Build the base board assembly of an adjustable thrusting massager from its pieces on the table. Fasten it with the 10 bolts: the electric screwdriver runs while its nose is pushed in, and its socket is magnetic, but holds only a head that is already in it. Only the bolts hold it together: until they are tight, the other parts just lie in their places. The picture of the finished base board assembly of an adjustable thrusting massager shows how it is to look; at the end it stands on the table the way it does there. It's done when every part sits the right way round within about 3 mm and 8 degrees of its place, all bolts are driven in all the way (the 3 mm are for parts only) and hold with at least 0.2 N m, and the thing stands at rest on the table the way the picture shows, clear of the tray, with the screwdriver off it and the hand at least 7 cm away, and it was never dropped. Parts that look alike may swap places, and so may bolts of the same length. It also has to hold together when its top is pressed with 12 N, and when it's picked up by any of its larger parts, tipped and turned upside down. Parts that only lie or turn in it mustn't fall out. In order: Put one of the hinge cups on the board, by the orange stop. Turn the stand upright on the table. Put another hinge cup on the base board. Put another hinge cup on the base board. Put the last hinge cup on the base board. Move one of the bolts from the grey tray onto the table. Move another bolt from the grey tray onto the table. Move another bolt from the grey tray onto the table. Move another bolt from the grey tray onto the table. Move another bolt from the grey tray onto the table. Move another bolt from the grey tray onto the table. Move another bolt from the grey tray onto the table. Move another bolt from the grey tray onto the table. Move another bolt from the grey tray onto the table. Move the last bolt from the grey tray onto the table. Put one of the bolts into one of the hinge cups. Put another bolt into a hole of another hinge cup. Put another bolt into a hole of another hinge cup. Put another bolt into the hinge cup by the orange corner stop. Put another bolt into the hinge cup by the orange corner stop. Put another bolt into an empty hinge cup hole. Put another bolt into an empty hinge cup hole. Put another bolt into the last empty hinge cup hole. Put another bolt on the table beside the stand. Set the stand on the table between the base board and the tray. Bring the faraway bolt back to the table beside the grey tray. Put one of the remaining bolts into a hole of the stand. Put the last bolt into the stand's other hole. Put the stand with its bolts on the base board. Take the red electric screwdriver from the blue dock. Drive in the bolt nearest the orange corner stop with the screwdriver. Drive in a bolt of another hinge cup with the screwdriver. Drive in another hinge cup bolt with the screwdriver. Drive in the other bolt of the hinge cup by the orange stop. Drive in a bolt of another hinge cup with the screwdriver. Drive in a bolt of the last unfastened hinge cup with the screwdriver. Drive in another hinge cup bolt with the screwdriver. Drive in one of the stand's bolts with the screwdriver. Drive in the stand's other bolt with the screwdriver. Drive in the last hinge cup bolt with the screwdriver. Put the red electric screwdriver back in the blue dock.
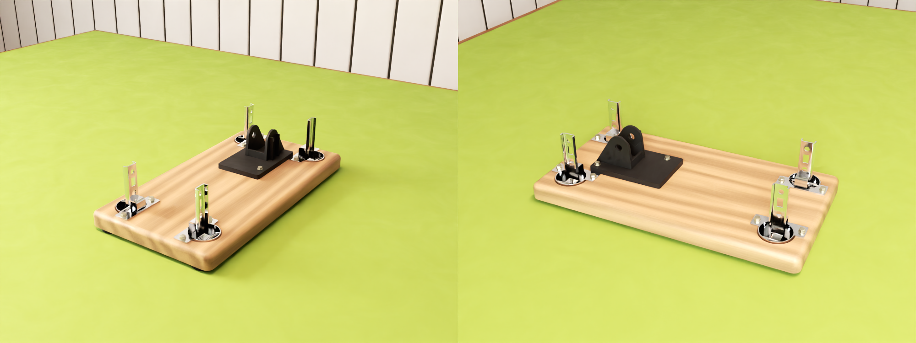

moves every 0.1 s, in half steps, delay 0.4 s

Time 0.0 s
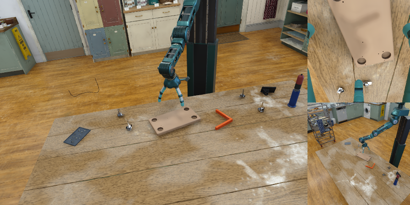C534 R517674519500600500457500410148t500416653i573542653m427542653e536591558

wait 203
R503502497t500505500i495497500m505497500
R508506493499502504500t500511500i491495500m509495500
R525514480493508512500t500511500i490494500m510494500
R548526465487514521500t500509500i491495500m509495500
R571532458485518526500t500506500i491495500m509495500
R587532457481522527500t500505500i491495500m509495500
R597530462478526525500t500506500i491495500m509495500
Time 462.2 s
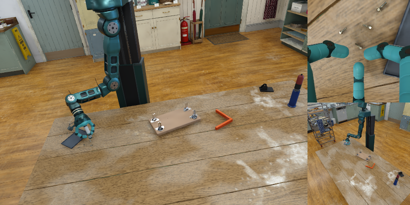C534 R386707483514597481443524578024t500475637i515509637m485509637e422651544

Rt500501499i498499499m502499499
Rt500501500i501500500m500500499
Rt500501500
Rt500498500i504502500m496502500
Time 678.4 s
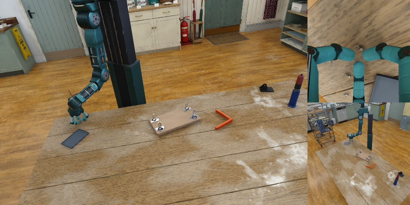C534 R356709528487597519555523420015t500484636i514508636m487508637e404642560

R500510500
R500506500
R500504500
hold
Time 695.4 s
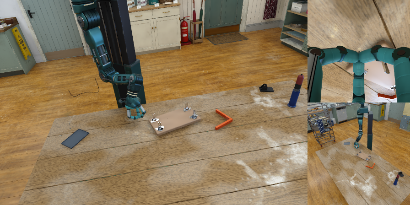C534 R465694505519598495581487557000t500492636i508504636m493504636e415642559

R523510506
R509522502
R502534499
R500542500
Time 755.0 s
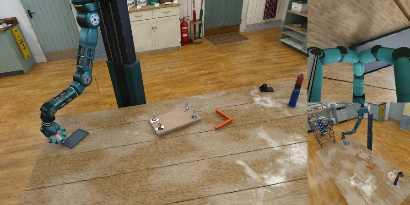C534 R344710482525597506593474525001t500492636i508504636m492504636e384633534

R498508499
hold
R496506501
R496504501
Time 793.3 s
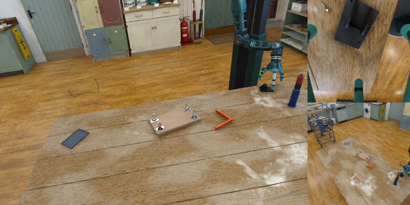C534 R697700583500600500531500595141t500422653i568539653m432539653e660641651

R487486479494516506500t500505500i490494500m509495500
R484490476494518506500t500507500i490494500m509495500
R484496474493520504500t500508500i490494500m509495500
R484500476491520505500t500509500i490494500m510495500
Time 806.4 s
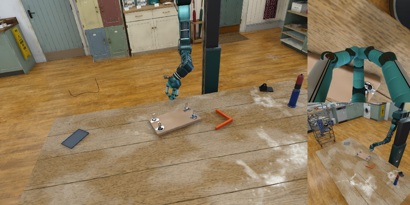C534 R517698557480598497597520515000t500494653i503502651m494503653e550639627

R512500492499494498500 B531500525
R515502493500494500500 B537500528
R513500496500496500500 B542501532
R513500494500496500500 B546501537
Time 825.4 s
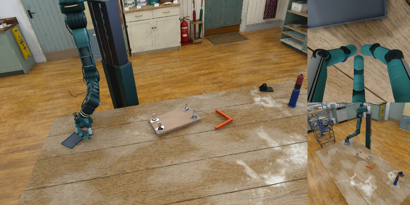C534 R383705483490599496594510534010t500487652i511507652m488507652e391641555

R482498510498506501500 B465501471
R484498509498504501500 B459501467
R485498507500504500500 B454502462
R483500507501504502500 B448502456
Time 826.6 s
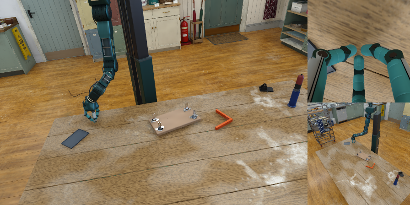C534 R385705527490600500599510498010t500487652i511507652m488507652e419641591

B430504442
B432504443
R503500495 B434504446
R504502493 B437504449
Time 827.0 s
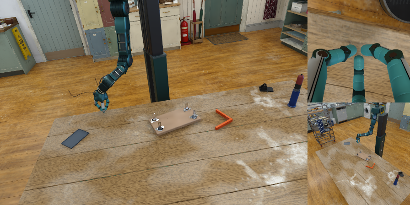C534 R397705552491600502597510478010t500487652i511507652m488507652e443641608

R505500490501498502500 B442503452
R505500488500496500500 B446503457
R504502486500496500500 B451502461
R504502486500496500500 B457502465
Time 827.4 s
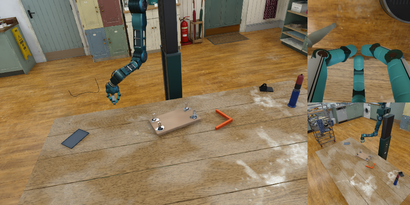C534 R414705573491600504592510461010t500487652i511507652m488507652e469641620

R506500486500496500500 B464502470
R504502486500496500500 B470502476
R506502484501496498500 B477501483
R507502481501494498500 B485501490
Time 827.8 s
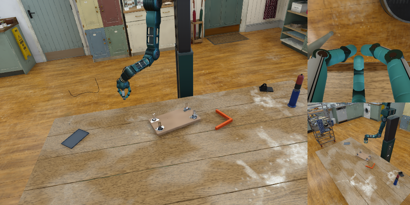C534 R431705585491599505586510451010t500487652i511507652m488507652e491641626

R508500479500494500500 B493501495
R507502481500494500500 B496501499
R504502486 B492501504
R509500487500496500500 B484501512
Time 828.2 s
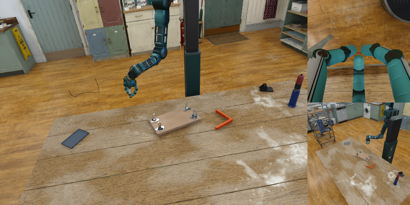C534 R442705589491599505584510447010t500487652i511507652m488507652e503641627

R515498481498494501500 B476500522
R522496475500492500500 B467500532
R523496472500492500500 B459499539
R520498477500492500500 B452498546
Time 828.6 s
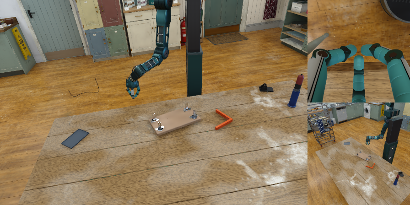C534 R446705585491599505586510450010t500487652i511507652m488507652e507641625

R517500480500492500500 B446497552
R514500485 B441497555
R514498490498496501500 B437496557
R510498493 B434495560
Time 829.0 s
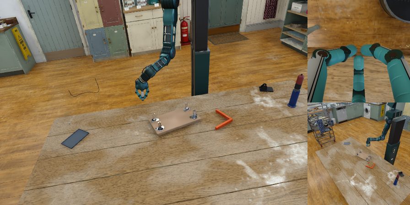C534 R467705574491599504591510460010t500487652i511507652m488507652e521640621

R509498495500498500500 B431495561
B430495559
R501500502 B430495558
R497500503 B430495557
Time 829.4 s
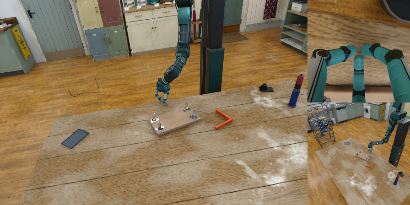C534 R506705560490600502597510479010t500487652i511507652m488507652e550640618

R495500504 B432495554
R494500506 B436496551
R490500507500502500500 B441496546
R485500507500504500500 B445496543
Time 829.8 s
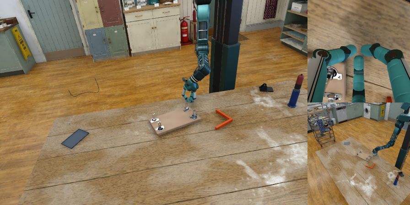C534 R553705556490599500599510498010t500487652i511507652m488507652e584640620

R483500505500504500500 B451497537
R481500506500504500500 B458498530
R480500508500506500500 B466498525
R479502506499506498500 B474498521
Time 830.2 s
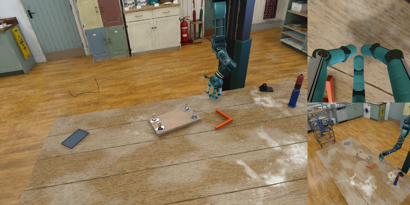C534 R593705560490599499599510513010t500487652i511507652m488507653e614640629

R478502504499504498500 B482498513
R476502505500506500500 B490499505
R475500506500506500500
R480500504500504500500
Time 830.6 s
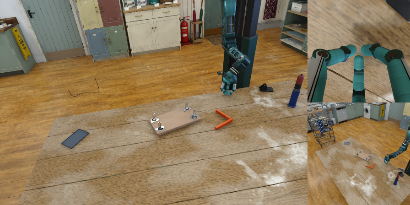C534 R616705568490599498597511520010t500487652i511507652m488507652e633640638

R490502501
hold
hold
R502498501
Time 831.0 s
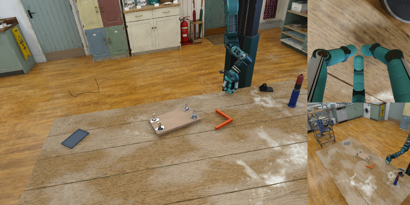C534 R618705572490599498598510518010t500487652i511507652m488507653e637641642

hold
R498500501500502500500
R496500501
hold
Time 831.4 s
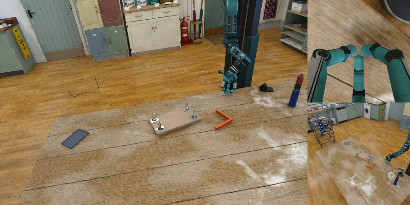C534 R617705572490599498598510518010t500487652i511507652m488507653e636641642

R502500499 B500500500
hold
Rt500497500i503502500m498501500
R502498501496502501500t500491500i508505500m493504500
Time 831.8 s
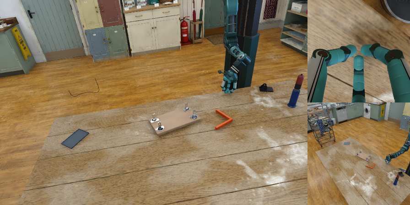C534 R617705572490599498598510517010t500487652i511507652m488507652e636641642

R507496502490508501500t500486500i512507500m488507500
R516496504479524500500t500483500i515509500m485509500
R527494506468538497500t500487500i512507500m488507500
R536490508465548494500
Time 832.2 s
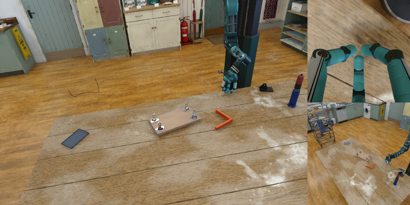C534 R617705572490599498598510517011t500486652i512507652m488507653e636641642

R540490509465556488500
R544490508467558481500
R544488506470558476500
R543486504473558473500
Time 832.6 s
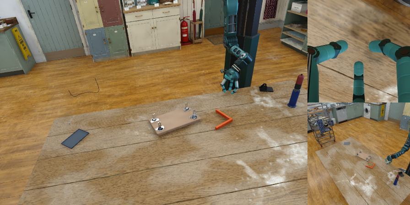C534 R621704572489598484599511499045t500468652i526515652m474515652e637642646

R544488506476556468500
R544488506481556464500
R544488506484554461500
R545488503485554458500
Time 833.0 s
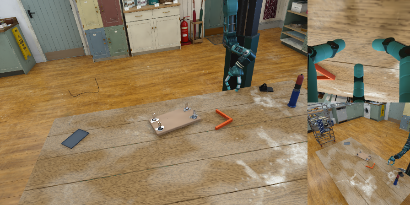C534 R630701573489593465590494456052t500466652i530517652m471517652e637642650

R545488505489554457500
R544490506493554456500
R544490506497554455500
R544492506501554456500
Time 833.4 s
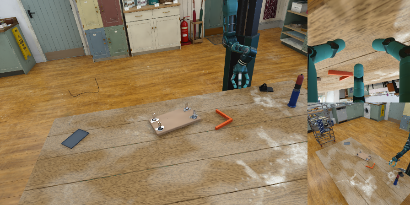C534 R640698574495588453559465427052t500466652i530517652m471517652e637642653

R545492503503554455500
R545492503508554456500
R543492504512552457500
R545494505515554460500
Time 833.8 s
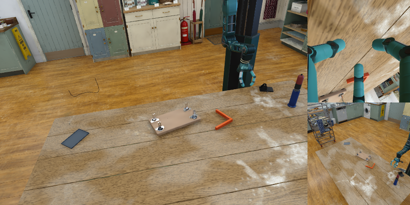C534 R650696576503586449511449415052t500466652i530517652m471517652e636642655

R545496505518556463500
R545496505521556465500
R545496505524556468500
R545496505525556473500
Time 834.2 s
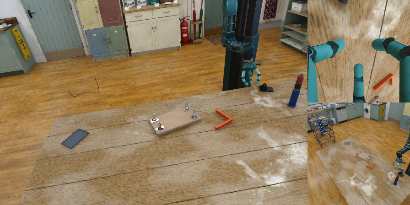C534 R660694577510587451460458418052t500466652i530517652m471517652e636642655

R543496504527556477500
R542496502528558481500
R544496501529558485500
R545496503531558491500
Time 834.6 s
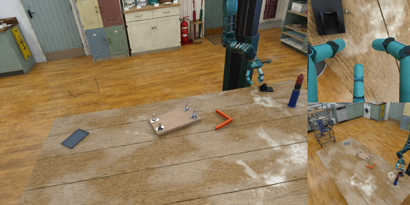C534 R670693578513591460421485440052t500466652i530517652m471517652e636642655

R542496506530558497500
R539496505530554503500
R535496504530546508500
R523500501521532508500
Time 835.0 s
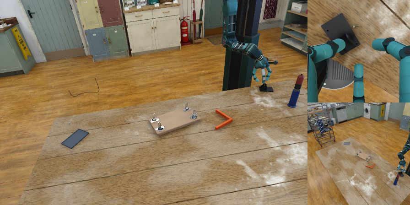C534 R680693579512596474403506479052t500466652i530517652m471517652e637642653

R513506500512518507500
R504510501
R500508500
R498504501500500500500
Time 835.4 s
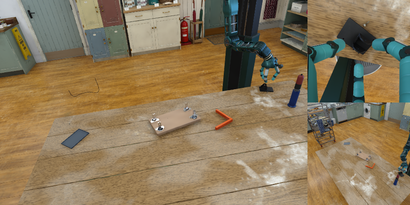C534 R688692580503600494402504520052t500466652i530517652m471517652e641641647

hold
hold
hold
hold
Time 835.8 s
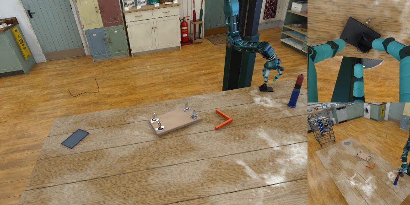C534 R690694581500600499404500528052t500466652i530517652m471517652e643641644

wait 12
R500504500
R498510501
R498516501
R498518501501500498500
R498520501
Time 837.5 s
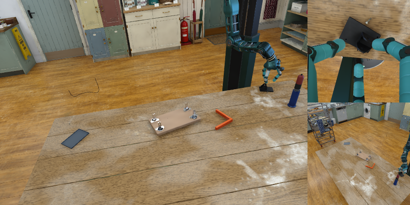C534 R690694581500600499404500528052t500466652i530517652m471517652e643641644

R500522500500500500500
R500524500
R500526500
R500524500
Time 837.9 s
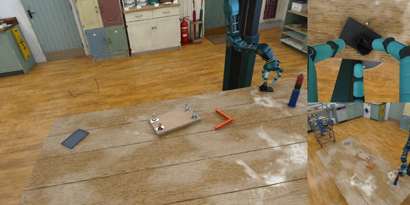C534 R690697581501600500404501528052t500466652i530517652m471517652e643641645

R502520499
R500516500
R500508500
hold
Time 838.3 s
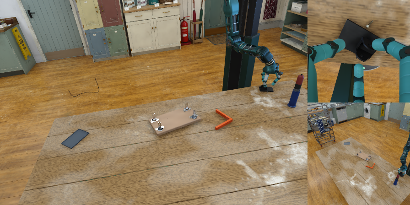C534 R689702581500600500404500528052t500466652i530517652m471517652e643641644

Rt500501500i499500500m501499500
Ri498499500m503498500
Rt500509498i489494497m511493496
Rt500517494i479488491m521488490
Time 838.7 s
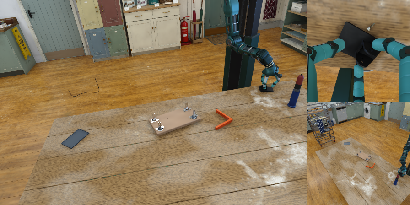C534 R690706581500600500404500528052t500466652i530517652m471517652e643641644

Rt500521492i475485488m525486487
Rt500494502i505503502m493504503
Ri507504503m491505504
Ri508505503m490506504
Rt500495502i505503502m493504502
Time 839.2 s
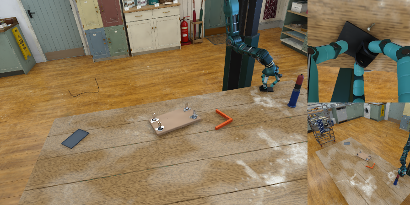C534 R690705581501600500404501528034t500474650i522513650m479512650e643641644

Ri501500500m499500500
Ri498499499m502499499
Rt500505500i494497499m506496499
R499500498
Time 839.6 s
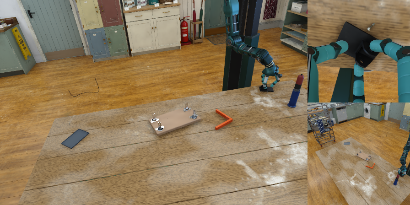C534 R690705581501600500404501528046t500470652i527516653m472516653e643641644

Rt500505500m505497500
Rt500505500i496498500m505497500
Ri496498500m505497500
Rt500501500i499499500m502499499
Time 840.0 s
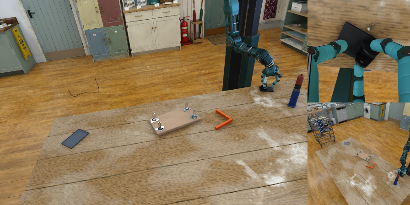C534 R690705581501600500404501528043t500471653i526515652m473515653e643641644

Rt500503498i495497498m506497497
hold
Rt500504499i494496498m507496498
hold
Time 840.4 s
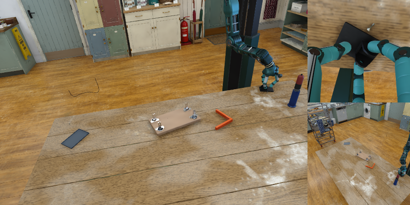C534 R689705580501600500404500528034t500477652i523513653m477513653e643641644

hold
hold
hold
Rt500496501i498499500m502499500
Ri497498500m503498500
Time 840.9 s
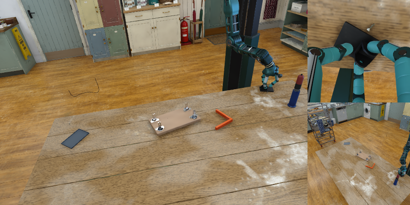C534 R690706580501600500404501528031t500480651i522513652m478513652e643641644

Rt500497501
Ri496498500
Ri495497499m505497498
hold
Ri495497498m506497498
Ri494497498
Rm506496497
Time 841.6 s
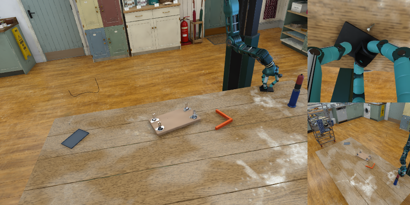C534 R690705580500600500404500528033t500477652i522513653m478513653e643641644

Rm507496497
Ri493496497
Rm508496497
hold
Ri492496497m508495497
Rm509495497
hold
Ri492495496m509495496
Ri491495496m510494496
hold
hold
Ri490494496
Rm511494495
hold
Ri489494496m512493495
hold
hold
Ri488493495m512493495
hold
Rm513493495
hold
Ri487493494m513492494
hold
Ri487492494
Rm514492494
Ri486492494
hold
hold
Ri485492494m515491493
hold
hold
Ri485491493
hold
Ri484491493m516491492
hold
hold
Ri484491492
Ri483490492m517490492
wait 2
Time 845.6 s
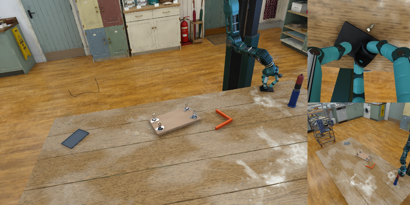C534 R690705580500600500404500528031t500477652i521512653m479512653e643641644

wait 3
Ri482490491m518490491
hold
hold
Ri482489491
Rm518489491
Ri481489491
hold
Ri481489490
Rm519489490
hold
hold
Ri480489490m520489490
hold
hold
R498496501m520488490
R498490501
R500478500i480488489
R500470500m521488489
R500464500i479488489
R500464500
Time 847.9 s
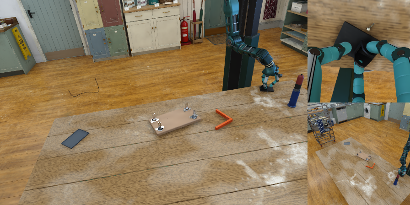C534 R689705580501600500404501528031t500477652i521512653m479512653e643641644

R500462500
R500464500
R499466498m522488489
R499466498
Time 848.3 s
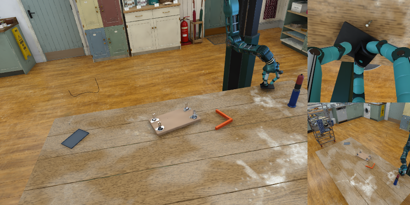C534 R689698580501600500404501528031t500477652i521512653m479512653e643641645

R500466500
R499466502
R501464502i478487488m522487488
R500466500
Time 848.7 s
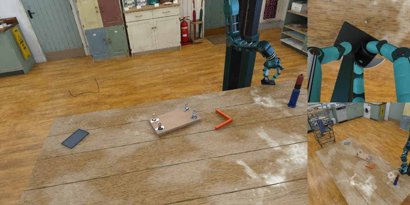C534 R689690580501600500404501528031t500477652i521512653m479512653e643641644

R500476500
R500488500
R502494499m523487488
hold
